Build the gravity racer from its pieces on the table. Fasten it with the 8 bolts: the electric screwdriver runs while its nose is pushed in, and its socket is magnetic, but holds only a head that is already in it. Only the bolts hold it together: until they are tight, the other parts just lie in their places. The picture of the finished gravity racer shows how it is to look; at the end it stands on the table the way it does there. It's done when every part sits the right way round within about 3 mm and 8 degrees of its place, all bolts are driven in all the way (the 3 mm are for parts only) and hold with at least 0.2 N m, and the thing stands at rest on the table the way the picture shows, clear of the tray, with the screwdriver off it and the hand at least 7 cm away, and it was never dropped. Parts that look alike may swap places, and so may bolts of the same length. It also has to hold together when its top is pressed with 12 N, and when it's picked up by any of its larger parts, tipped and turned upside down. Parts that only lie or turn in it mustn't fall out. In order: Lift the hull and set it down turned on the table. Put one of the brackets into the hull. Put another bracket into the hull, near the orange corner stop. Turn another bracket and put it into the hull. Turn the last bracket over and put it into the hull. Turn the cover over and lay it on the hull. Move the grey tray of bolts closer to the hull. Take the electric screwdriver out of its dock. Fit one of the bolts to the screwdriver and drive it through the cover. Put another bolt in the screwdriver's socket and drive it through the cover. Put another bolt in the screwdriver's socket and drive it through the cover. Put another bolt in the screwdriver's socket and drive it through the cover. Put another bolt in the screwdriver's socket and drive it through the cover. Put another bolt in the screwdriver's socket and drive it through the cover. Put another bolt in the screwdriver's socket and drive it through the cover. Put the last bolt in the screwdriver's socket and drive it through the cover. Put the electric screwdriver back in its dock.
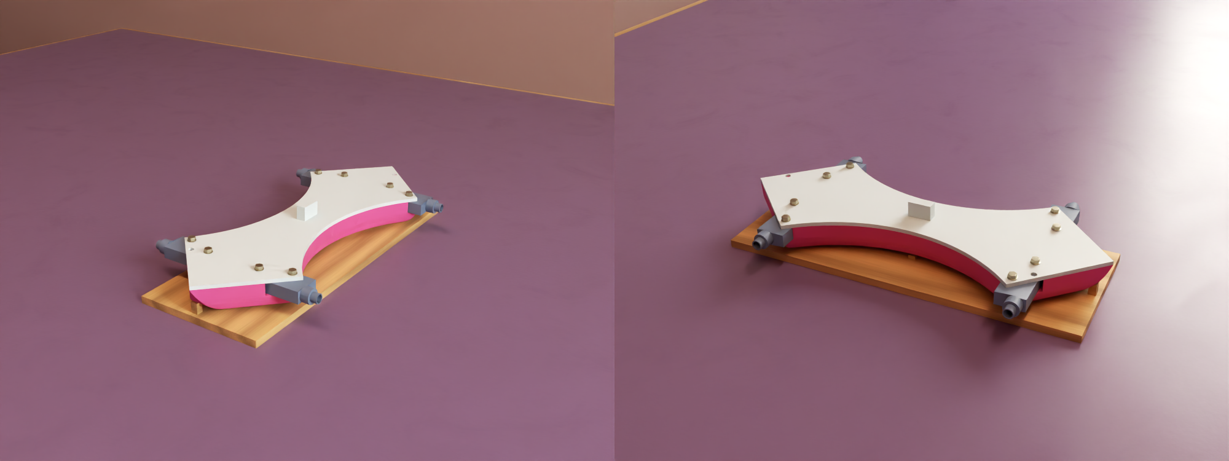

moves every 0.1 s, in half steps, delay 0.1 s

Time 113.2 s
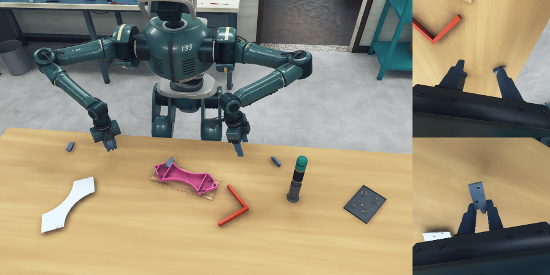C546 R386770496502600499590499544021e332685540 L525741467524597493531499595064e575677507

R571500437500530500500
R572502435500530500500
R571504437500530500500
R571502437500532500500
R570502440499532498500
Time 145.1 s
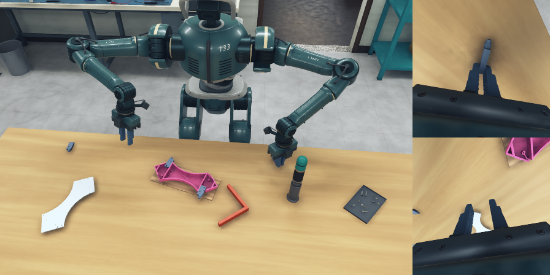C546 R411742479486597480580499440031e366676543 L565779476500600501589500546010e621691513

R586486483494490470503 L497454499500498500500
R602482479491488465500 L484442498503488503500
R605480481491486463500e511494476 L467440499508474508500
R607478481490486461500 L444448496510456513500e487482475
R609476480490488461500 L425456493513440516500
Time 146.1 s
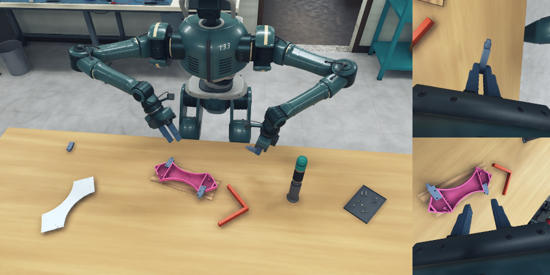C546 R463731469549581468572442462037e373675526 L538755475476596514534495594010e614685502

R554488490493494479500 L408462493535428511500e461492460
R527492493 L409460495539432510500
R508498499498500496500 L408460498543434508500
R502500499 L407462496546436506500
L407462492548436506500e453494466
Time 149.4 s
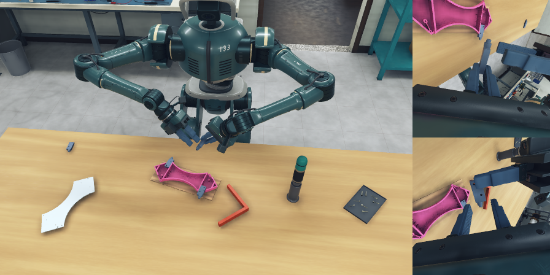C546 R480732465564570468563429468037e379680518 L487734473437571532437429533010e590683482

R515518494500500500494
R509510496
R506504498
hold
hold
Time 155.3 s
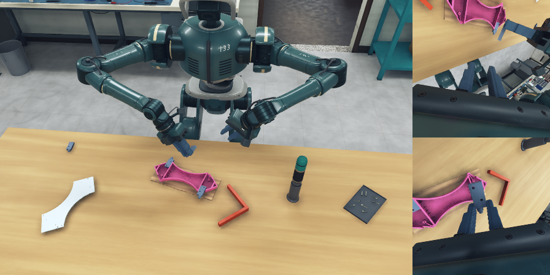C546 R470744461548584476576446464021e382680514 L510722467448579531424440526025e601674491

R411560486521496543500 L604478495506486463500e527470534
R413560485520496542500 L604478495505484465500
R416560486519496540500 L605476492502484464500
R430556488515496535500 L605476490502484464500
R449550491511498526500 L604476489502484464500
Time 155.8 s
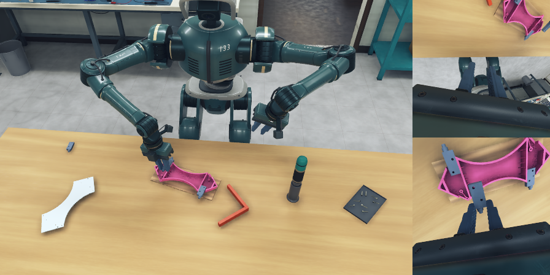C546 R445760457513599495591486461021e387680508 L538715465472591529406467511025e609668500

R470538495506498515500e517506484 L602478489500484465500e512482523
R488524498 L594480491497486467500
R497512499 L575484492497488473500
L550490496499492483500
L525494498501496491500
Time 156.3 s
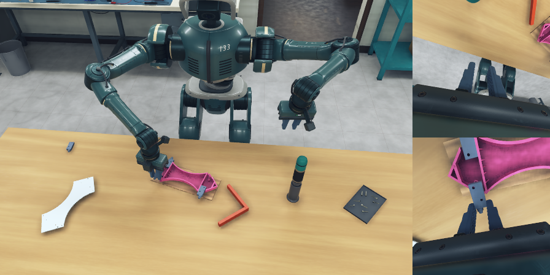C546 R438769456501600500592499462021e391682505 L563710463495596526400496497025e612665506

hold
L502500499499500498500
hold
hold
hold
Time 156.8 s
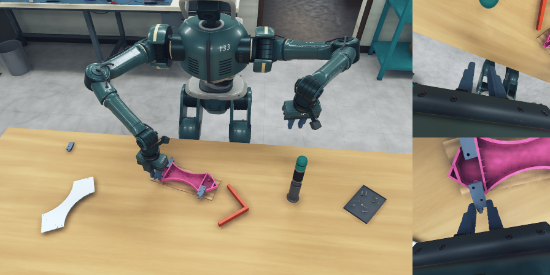C546 R438769456501600500592499462021e391682505 L567709462499597526400500496025e613665507

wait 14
R499506498
R499512498
R499520498
R499524498
R500522500
R500518500
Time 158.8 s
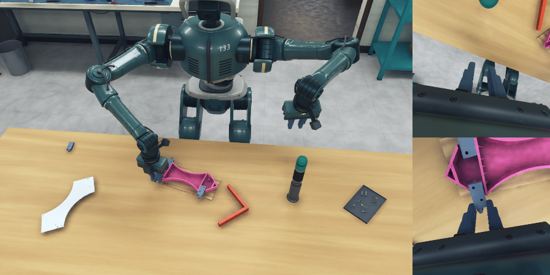C546 R438773456501600500592499462021e392684504 L567709462499597526400500496025e613665507

R502514499
R502510499
R500508500
R500504500
hold
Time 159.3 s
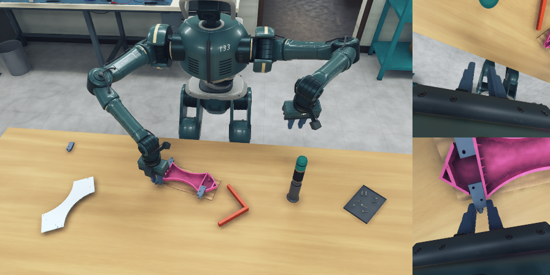C546 R438777456501600500592499462021e393686504 L567709462499597526400500496025e613665507

hold
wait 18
R501502502501502502500
R503502501
hold
hold
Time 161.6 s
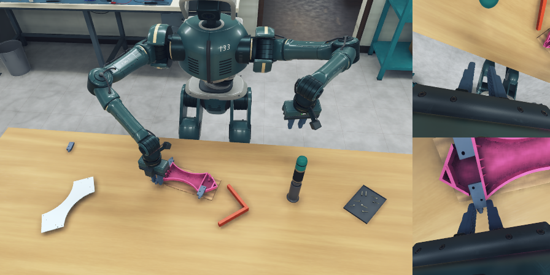C546 R438777456500600501592500461021e393686503 L567709462499597526400500496025e613665507

hold
hold
hold
hold
hold
hold
hold
hold
hold
hold
hold
hold
hold
hold
hold
hold
hold
R501502502502500499500
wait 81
R500502500500500500506
hold
R500502500500500500514
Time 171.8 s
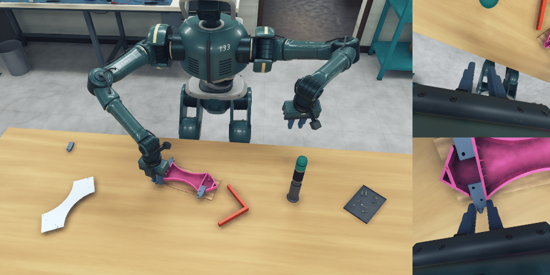C546 R438777456500600501592500461021e393686503 L567709462499597526400500496025e613665507

R500502500501500502508
hold
R499498498500500500500
hold
R500498500
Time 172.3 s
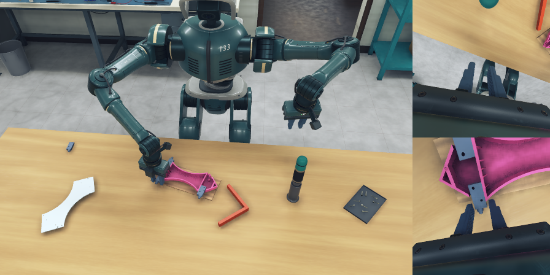C546 R438777456500600502592501461029e393686503 L567709462499597526400500496025e613665507

R501492502500500500505
R503478501
R498464505
R490454513500498500497
R480458530500494500500
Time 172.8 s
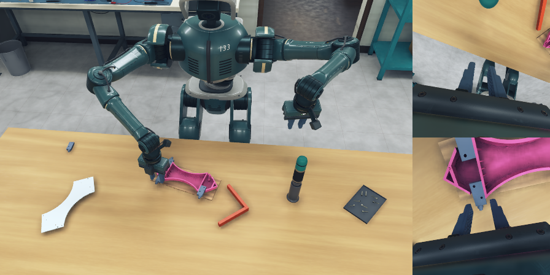C546 R438773457500600502592501461034e392684504 L567709462499597526400500496025e613665507

R466476553500488500500
R453492574500484500503
R446500582499484498500e438490570
R445504584499484498503
R446508582498484501500e441518586
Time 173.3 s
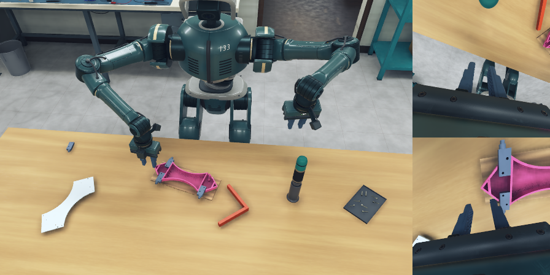C546 R428767472500600501596500471034e379679518 L567709462499597526400500496025e613664507

R446508582498484501500
R446508582500484500500e451526599
R447506581500482500503e460528606
R448510583500484500500
R458508570499486503500
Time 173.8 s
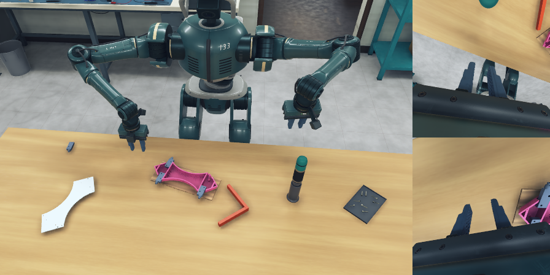C546 R413768495501600499599499487038e365685545 L567709462499597526400500496025e613664507

R470504547499490503500
R481504528
R492502512502498499500
hold
hold
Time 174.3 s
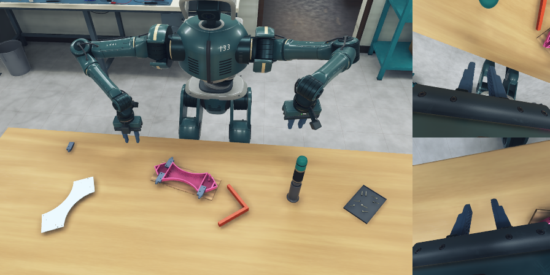C546 R406770507501600498600499495038e362689562 L567709462499597526400500496025e613665507

hold
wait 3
B500498500
B500494500
B500489500
B500485500
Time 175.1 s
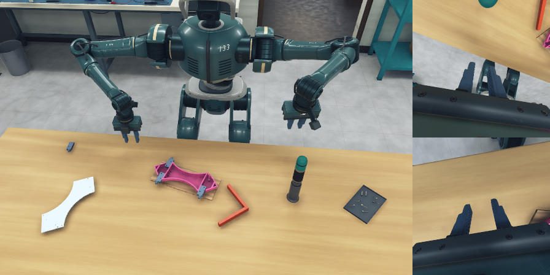C546 R405770507500600499600499495038e361689562 L566709462499597526400500496025e612665507

B500481500
B500478500
B500475500
B500472500
B500469500
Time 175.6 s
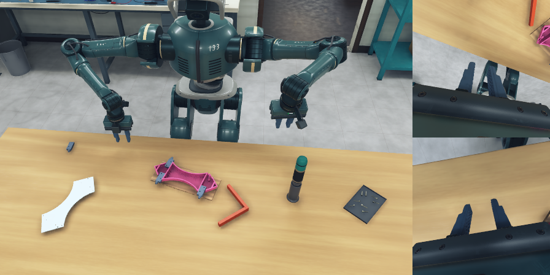C546 R395770508501600499600499495038e350689563 L555709464499597526400500496025e601665509

B500467500
B500465500
B500464500
B500463500
B500462500
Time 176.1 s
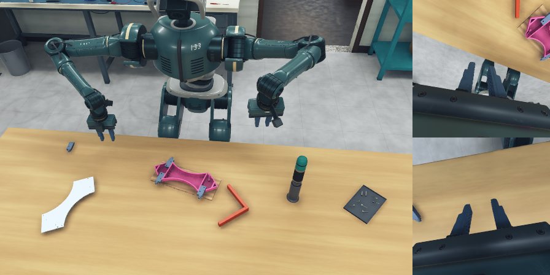C546 R376770511501600499600499495038e332689566 L536709466499597526400500496025e583665511

B500462500
B500463500
B500464500
B500465500
B500467500
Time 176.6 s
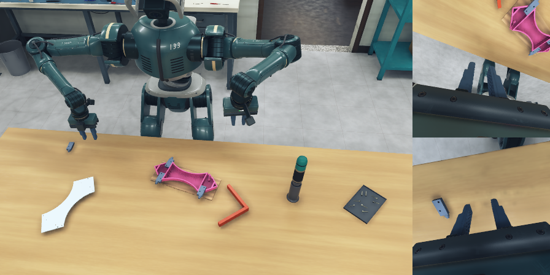C546 R356770513501600499600499495038e311689568 L516709469499597526400500496025e562665514

B500469500
B500472500
B500475500
B500478500
B500482500
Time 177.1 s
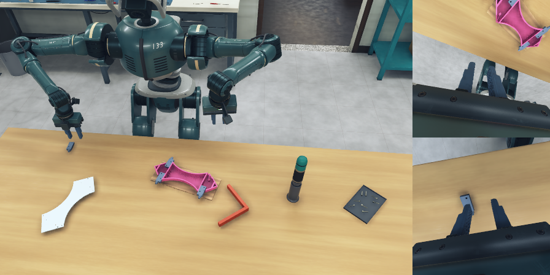C546 R339770515501600499600499495038e295689570 L500709471499597526400500496025e546665516

B500485500
B500489500
B500493500
hold
hold
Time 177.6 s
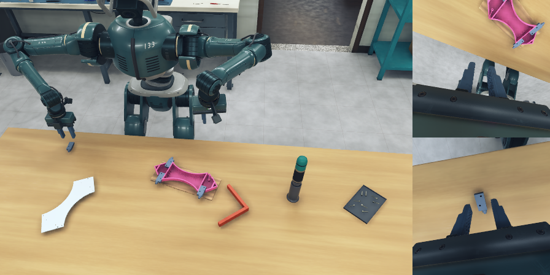C546 R332770516501600499600499495038e288689571 L492709472499597526400500496025e539665517

hold
hold
hold
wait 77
R500502500
R500510500
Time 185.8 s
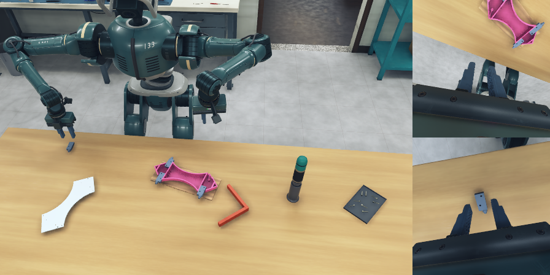C546 R332770516501600499600499495038e288689571 L492709472499597526400500496025e539665517

R498520501
R496532500
R496538500498500501500
R497536499
R497530499
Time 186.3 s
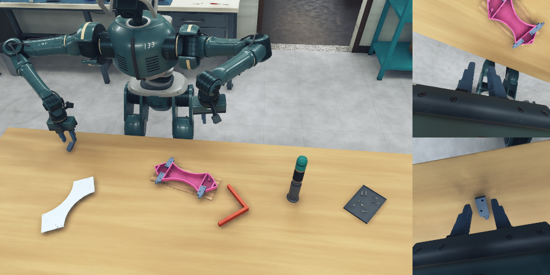C546 R331777516500600498600500495038e288689569 L492709472499597526400500496025e539665517

R499522498
R501514497500500500494
R500508500
R500504500500500500496
hold
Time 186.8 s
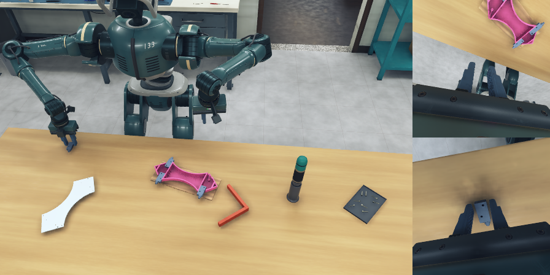C546 R331782516500600498600500495028e288690566 L492709472499597526400500496025e539665517

hold
R500498500499500498494
hold
R502500499500500500493
hold
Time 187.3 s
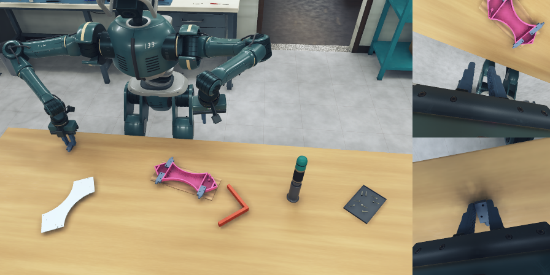C546 R331782516501600498600499495021e288690567 L492709472499597526400500496025e539665517

hold
hold
R500500500500500500494
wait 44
R500496500 L492504501501504506500
R500490500 L481508502500512515503
R499472498 L461518501497522529500
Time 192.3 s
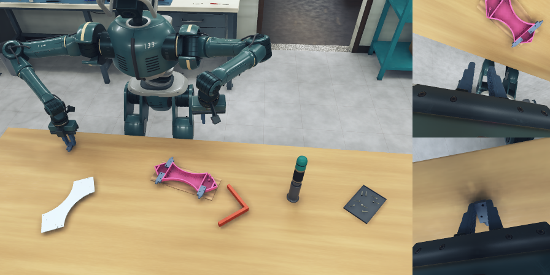C546 R331781516501600498600499495021e288690566 L491710472496596526400496498025e539665517

R501450497 L441526503496532543500
R516438491501508491500 L428532504493540555500
R536436483500520478500 L422534505489544561500
R559444471503534466500 L419534504483544562500
R579454460505546455500 L418534502478540561504
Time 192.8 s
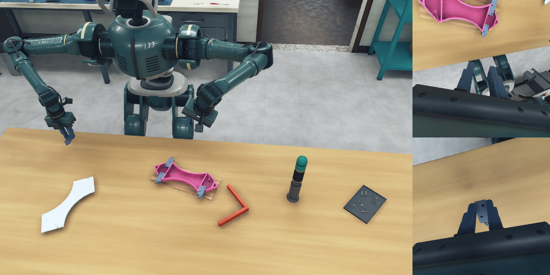C546 R337767513511599497598489485021e288689571 L474717473462588527417454532028e541673516

R593460454508550447500 L419534499473538564500e507536501
R594464456511550445500 L421530503468534563500
R596462455518550445500 L421530503464532563500
R595460457523548442500 L422530501461528562503
R594458456528544443500 L424532500457522562500
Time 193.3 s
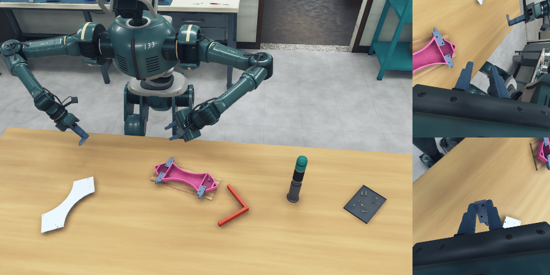C546 R362755501555583493565453441021e289688563 L453727474426562525469435569035e542683516

R592456455530542442500 L423530502452518562500
R592456455534536442500 L423528502451514558500
R593456454539532442500e519524442 L422528501448510557503
R593456454543528443500 L428528498447504555500e473582488
R592456456545524442500 L432528498449500554500
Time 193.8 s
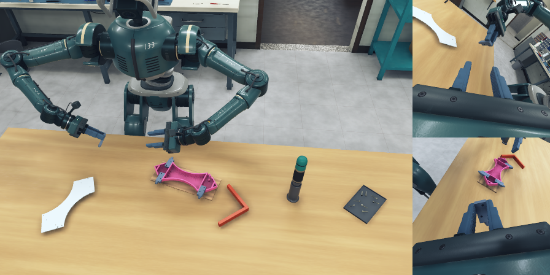C546 R388743489588547490513457411021e292692549 L432735474405524518510468594038e539700512

R587458459545518442500 L445522499458496544500
R582458457546514444500 L464516502469496530500
R567462463539510453500 L481506502483498516500
R546472474527506467500 L492502501493498505500
R524486485514502481500 L498500501
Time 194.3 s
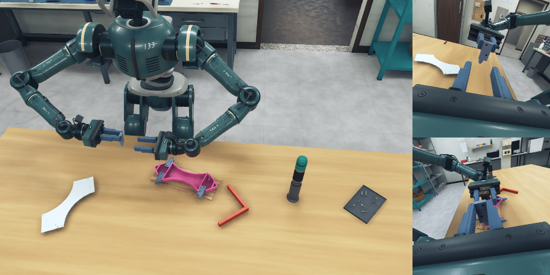C546 R409731477599505488488496401021e301707535 L421740474401499513513500599038e532719512

R508496494 L500500500500500500500
hold
hold
R500502500500500500500
hold
R500500500
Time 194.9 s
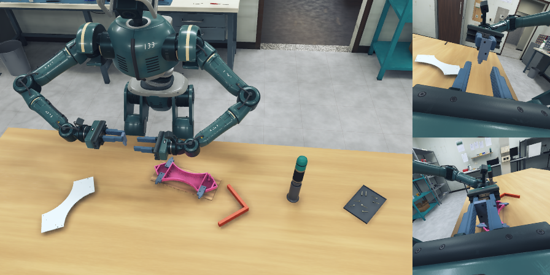C546 R411730476599500487487500401021e304711533 L421740474401499513513500599038e532719512

hold
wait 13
L496500502
L488500503
L475498506499500503500
L462498507
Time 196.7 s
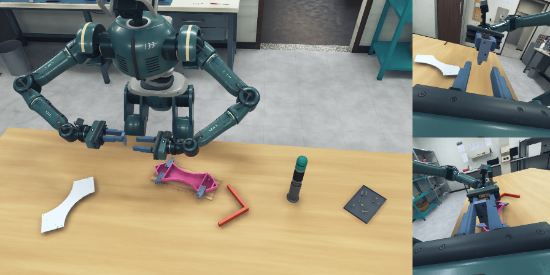C546 R411730476599500487487500401021e304711533 L419740475401499512512500599038e531719512

L457498507499500503500
L464498507
L476500504501500502494
L486500502
L492500501
